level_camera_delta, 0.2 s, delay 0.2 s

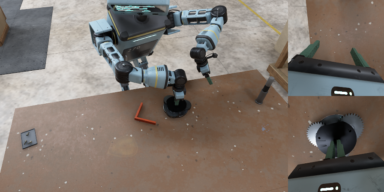R 193 1022 906, 1 100 0, -10 0 99, 8. L 419 963 1075, 51 86 -4, -7 -1 -100, 101. Base. Camera 1078, -1 73 69, 100 1 0

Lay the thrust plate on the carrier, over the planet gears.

R500504500500500500492 L500500500500500500500
